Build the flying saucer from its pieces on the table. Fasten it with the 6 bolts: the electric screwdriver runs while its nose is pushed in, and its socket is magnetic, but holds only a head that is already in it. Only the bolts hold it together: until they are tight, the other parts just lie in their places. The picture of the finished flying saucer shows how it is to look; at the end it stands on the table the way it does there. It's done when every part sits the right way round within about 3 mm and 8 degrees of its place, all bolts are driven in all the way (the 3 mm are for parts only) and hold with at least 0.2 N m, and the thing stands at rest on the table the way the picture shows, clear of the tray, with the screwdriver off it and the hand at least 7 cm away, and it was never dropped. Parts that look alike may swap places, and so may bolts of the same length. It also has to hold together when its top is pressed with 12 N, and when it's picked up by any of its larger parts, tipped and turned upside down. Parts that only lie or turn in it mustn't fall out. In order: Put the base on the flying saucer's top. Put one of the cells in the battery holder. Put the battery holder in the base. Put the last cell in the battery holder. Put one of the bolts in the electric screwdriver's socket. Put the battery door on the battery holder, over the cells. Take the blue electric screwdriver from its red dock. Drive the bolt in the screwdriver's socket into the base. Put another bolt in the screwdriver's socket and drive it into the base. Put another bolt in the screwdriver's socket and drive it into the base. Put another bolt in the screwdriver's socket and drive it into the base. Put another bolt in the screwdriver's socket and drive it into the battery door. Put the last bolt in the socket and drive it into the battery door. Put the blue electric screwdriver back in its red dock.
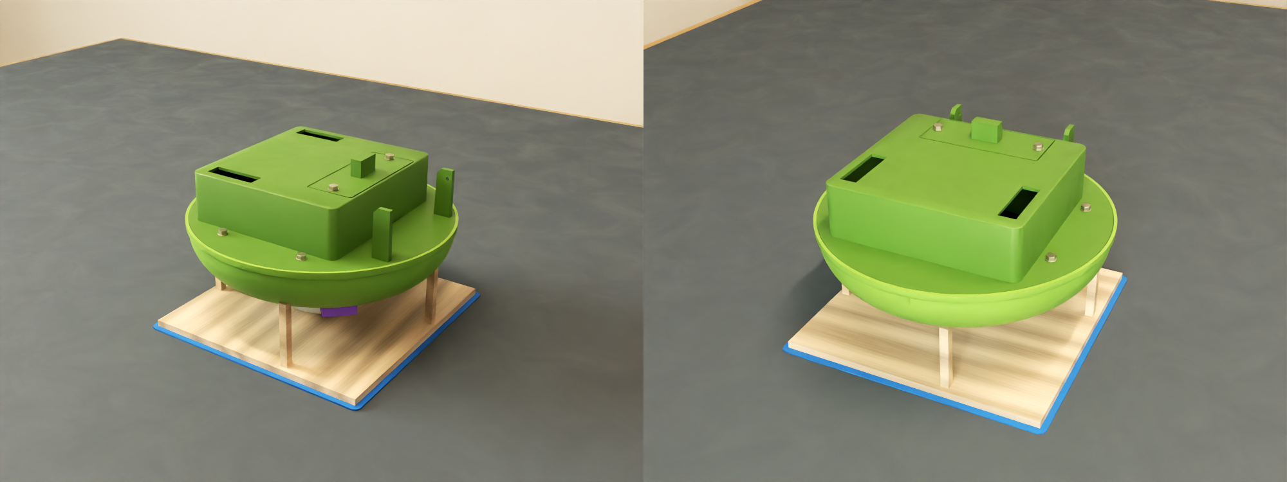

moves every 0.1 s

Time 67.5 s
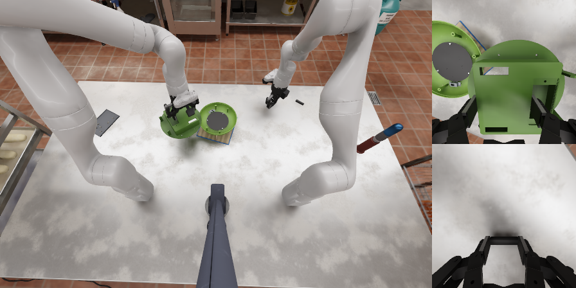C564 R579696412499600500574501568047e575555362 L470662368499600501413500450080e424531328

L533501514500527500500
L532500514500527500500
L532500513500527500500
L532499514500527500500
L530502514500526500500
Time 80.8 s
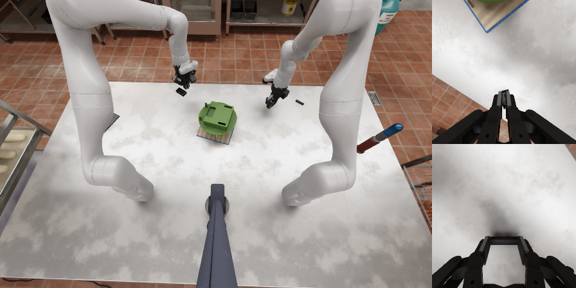C564 R579696412499600500574501568047e575555362 L461676424500600501424500435005e423556367

L472519530500483500500
L478520524501487500500
L487522516501491500500
L493523509501495500500
L497519503500498500500
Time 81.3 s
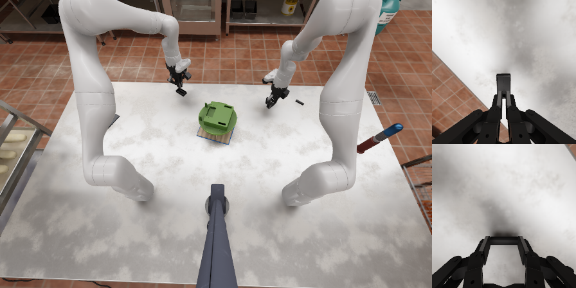C564 R579696412499600500574501568047e575555362 L451686434500600500440500420005e421566375

L499512501
L500506500
hold
L500500500501500500500
hold
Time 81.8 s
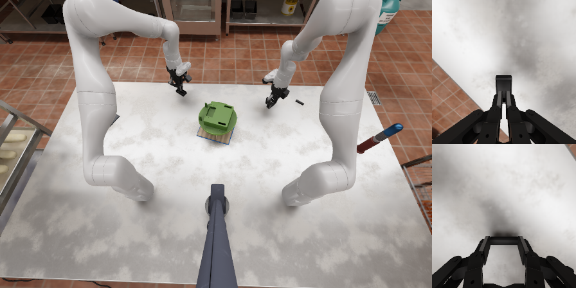C564 R579696412499600500574501568047e575555362 L451691435500600501441500420005e421567376

hold
hold
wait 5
L500503500
L499507501
L499510500499499500500
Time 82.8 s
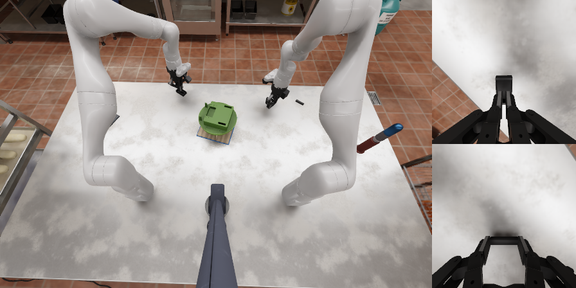C564 R579696412499600500574501568047e575555362 L451692435500600501441500420005e421567376

L499508501
L500505501
L500504501
L500504500
L500503500
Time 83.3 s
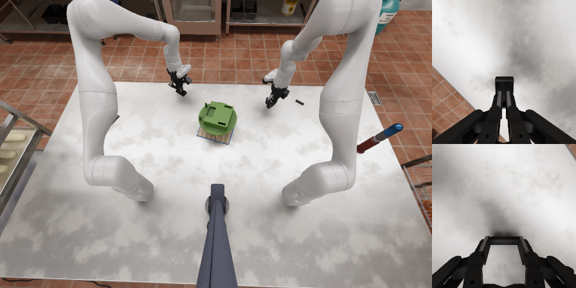C564 R579696412499600500574501568047e575555362 L451695435500600500441500419005e421570378

hold
hold
L501500500500500500495
hold
hold
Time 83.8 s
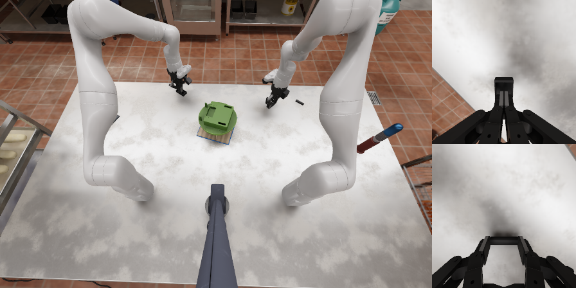C564 R579696412499600500574501568047e575555362 L451695435500600500441500419000e421570378

L500501500
hold
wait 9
L500499500
L500493500
L501485500500501500500
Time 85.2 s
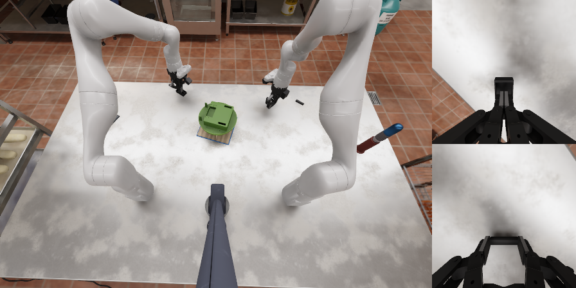C564 R579696412499600500574501568047e575555362 L451695435500600500441500419000e421569378

L503474498501503500500
L505469492500505500500
L512465483500511500500
L519465476499517500500
L525465471500521500500
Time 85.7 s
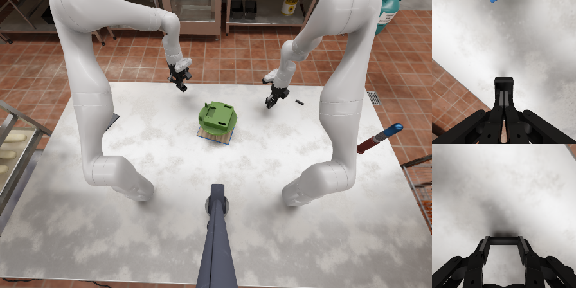C564 R579696412499600500574501568047e575555362 L456679429500600501429501430000e421559369

L527466469500522500500
L528466468500523500500
L527468467499523501500
L527471466499523501500
L529476464499523500500
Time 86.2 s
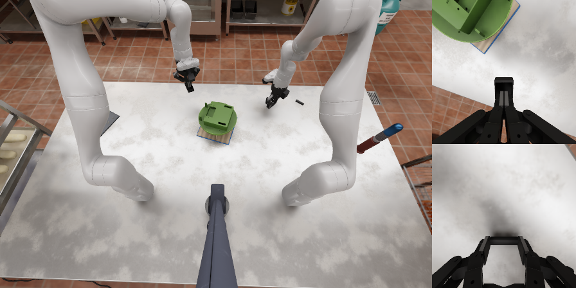C564 R579696412499600500574501568047e575555362 L470661412500600501407500464000e423548358

L530481463499523500500
L532486463500523500500
L533492461500523500500
L532496460500523500500
L531501462499522500500
